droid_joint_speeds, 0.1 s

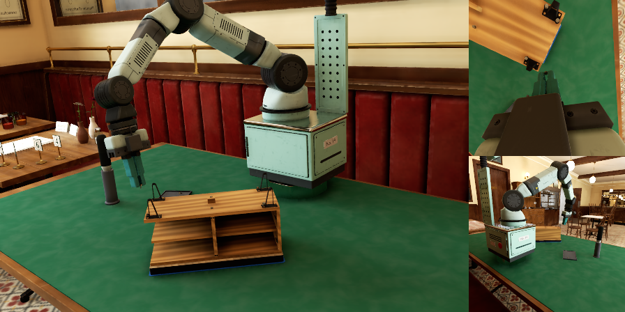R joints 29 52 31 85 -14 49 -81, 553 -79 189, 2 23 -97, 99 -14 -1, 6. Camera 1178 846 573, -69 -66 -30, -67 74 -8

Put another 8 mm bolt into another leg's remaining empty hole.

[0.02, -0.02, 0.00, 0.09, 0.00, -0.06, 0.01, 0.95]
